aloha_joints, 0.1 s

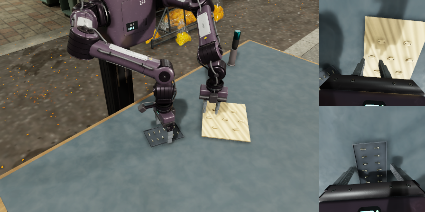R joints 97 34 -115 85 -69 7 71, 534 -202 24, 0 0 -100, -94 35 0, 110. L joints 97 -6 -124 47 -68 29 94, 605 15 53, 0 0 -100, 79 61 0, 40. Torso joints 648. Base. Camera 1074 -717 772, -57 52 -64, 68 74 -1
[1.699, -0.104, -2.172, 0.819, -1.181, 0.502, 1.639, 0.36, 1.685, 0.601, -2.012, 1.481, -1.200, 0.125, 1.243, 1.00, 0.648, 0.000, 0.000, 0.000]

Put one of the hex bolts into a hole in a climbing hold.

[1.699, -0.104, -2.171, 0.819, -1.181, 0.502, 1.639, 0.36, 1.741, 0.635, -1.989, 1.529, -1.254, 0.145, 1.231, 1.00, 0.648, 0.000, 0.000, 0.000]
